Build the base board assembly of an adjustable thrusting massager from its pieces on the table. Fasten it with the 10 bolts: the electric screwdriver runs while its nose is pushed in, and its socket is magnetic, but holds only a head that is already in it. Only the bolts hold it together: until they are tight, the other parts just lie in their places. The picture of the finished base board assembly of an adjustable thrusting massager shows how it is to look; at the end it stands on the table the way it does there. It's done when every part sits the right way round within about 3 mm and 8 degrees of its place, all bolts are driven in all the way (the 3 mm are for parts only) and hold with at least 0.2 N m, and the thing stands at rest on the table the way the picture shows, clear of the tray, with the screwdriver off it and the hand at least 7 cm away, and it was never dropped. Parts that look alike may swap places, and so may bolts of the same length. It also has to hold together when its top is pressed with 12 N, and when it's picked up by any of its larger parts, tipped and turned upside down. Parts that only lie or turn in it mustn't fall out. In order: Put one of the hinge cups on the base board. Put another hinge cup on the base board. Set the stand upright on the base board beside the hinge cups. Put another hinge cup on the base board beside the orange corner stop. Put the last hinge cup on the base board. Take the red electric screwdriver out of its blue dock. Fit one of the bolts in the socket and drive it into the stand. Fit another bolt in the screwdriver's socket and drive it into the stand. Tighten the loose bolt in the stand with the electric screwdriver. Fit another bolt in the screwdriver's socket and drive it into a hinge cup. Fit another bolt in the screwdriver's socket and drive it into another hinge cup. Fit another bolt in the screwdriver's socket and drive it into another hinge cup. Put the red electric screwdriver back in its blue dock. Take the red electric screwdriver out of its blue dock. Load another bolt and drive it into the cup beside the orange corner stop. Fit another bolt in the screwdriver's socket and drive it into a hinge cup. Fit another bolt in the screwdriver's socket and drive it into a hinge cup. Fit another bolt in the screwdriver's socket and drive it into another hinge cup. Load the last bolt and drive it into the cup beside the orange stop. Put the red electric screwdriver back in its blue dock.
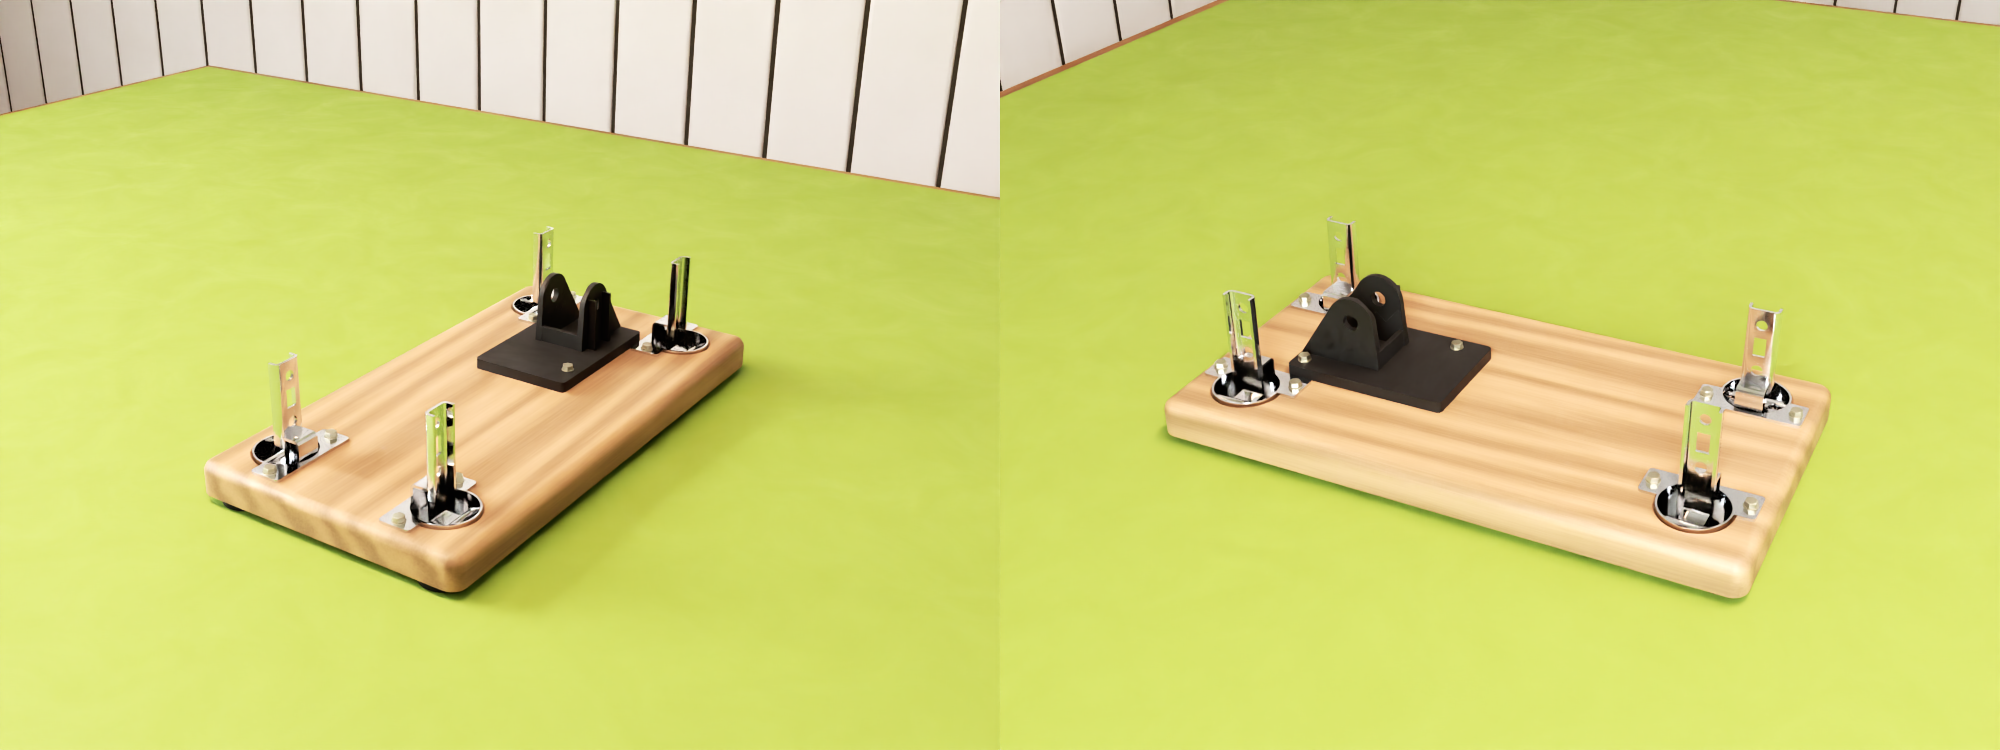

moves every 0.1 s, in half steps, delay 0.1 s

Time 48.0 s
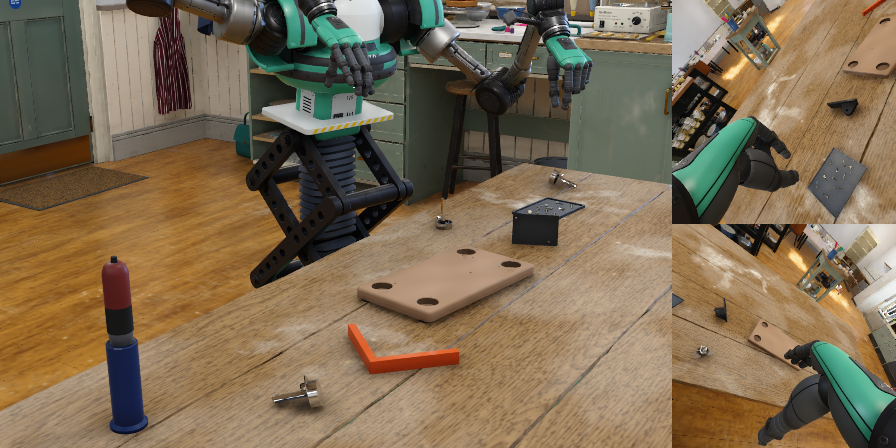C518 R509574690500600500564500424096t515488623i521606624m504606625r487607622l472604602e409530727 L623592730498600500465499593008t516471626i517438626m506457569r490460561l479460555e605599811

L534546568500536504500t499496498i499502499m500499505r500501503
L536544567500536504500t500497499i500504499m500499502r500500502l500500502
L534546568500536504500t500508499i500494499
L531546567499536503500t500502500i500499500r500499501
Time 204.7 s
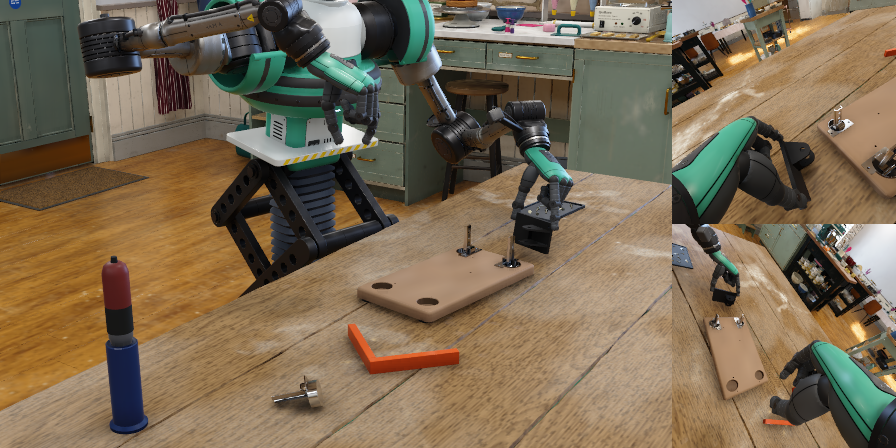C518 R509579598501600501600499491015t515526624i515569626m506543574r490540566l478539559e410548630 L597633658474593475438503579057t515501625i515404626m506455562r490457556l478458551e573618767

L503500498498488508500
hold
hold
hold
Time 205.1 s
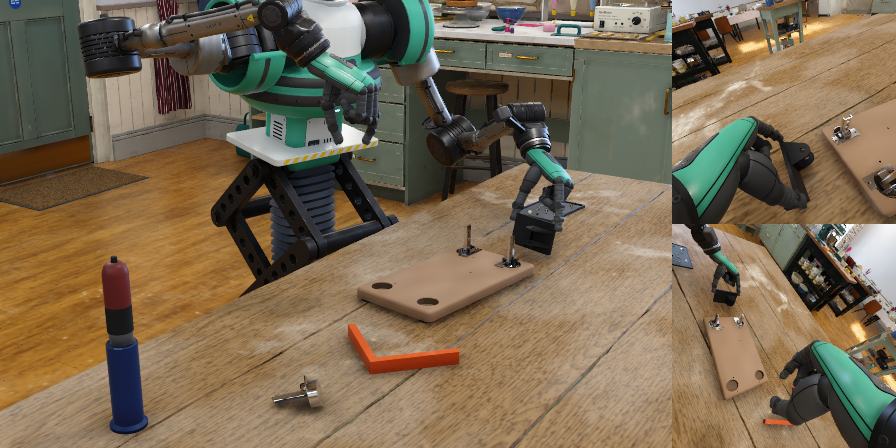C518 R509579598501600501600499491015t515526624i515569626m506543574r490540566l478539559e410548630 L597633658470591471431500572057t515501625i515404626m506455562r490457556l478458551e571620766

L500498500500500500500
hold
hold
hold
hold
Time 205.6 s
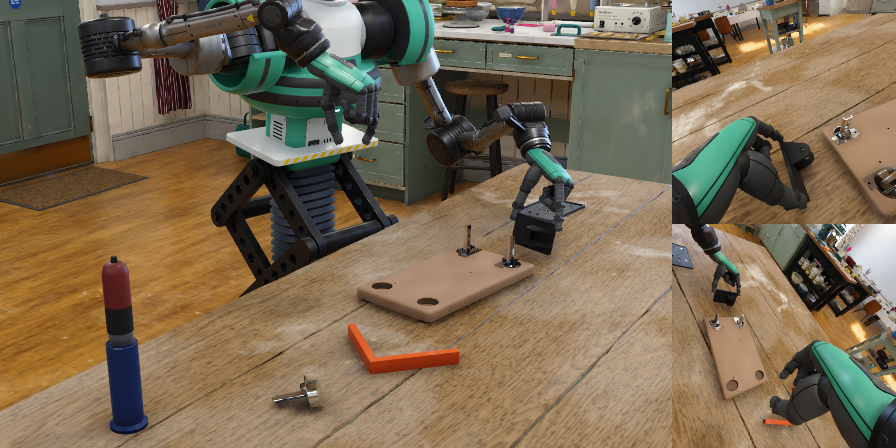C518 R509579598501600501600499491015t515526624i515569626m506543574r490540566l478539559e410548630 L597633658470591471431500572057t515501625i515404626m506455562r490457556l478458551e571620766

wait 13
Lt499493501
hold
Lt500493501
hold
hold
